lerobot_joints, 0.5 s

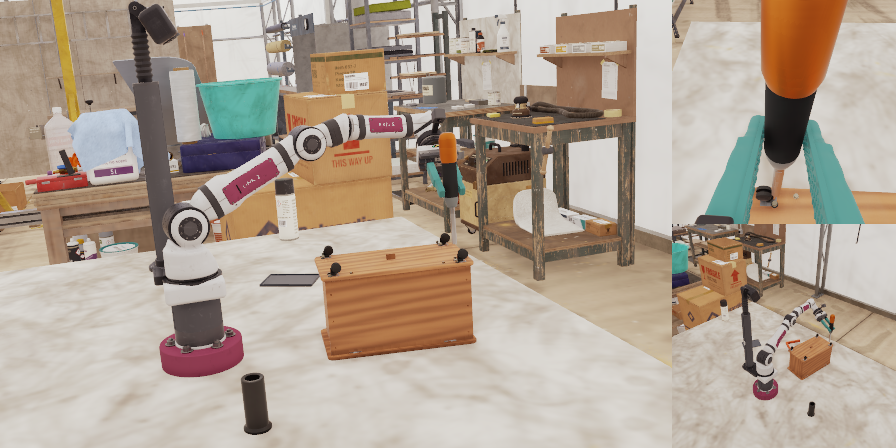R joints -8 58 37 -108 129 -123, 514 -138 321, -14 -89 -44, -99 16 -2, 29. Camera -60 -1504 608, 23 95 -22, 96 -25 -8
{"j1.pos": -7.9, "j2.pos": 58.2, "j3.pos": 36.7, "j4.pos": -107.6, "j5.pos": 128.9, "j6.pos": -122.8, "grip.pos": 36}

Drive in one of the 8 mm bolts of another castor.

{"j1.pos": -8.1, "j2.pos": 58.1, "j3.pos": 38.7, "j4.pos": -106.5, "j5.pos": 127.8, "j6.pos": -120.3, "grip.pos": 1}
